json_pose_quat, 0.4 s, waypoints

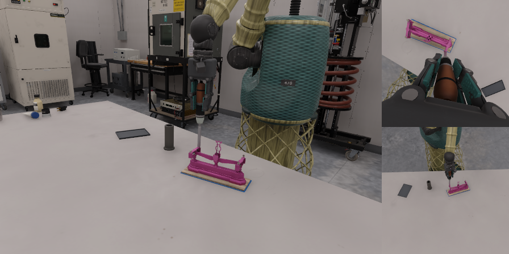R 577 -316 239, 0 0 -100, -17 -99 0, 28. Camera 1378 -160 429, -92 -22 -32, -24 97 3
{"arm": {"position": [0.577, -0.316, 0.239], "rotation": [0.001, 0.996, -0.084, -0.002], "gripper": 0.028}}

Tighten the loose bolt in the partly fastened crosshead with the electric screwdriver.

{"arm": {"position": [0.585, -0.319, 0.257], "rotation": [0.003, 0.996, -0.084, -0.002], "gripper": 0.000}}
